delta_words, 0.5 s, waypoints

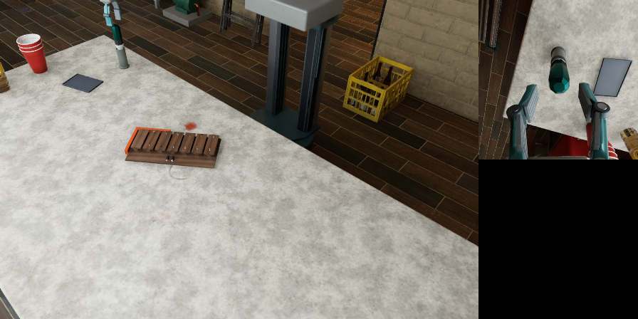R -535 714 1645, 0 100 -1, -31 -1 -95, 56. Base. Camera 936, 0 68 73, 100 0 0

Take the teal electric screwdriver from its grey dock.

R down 77 near 3
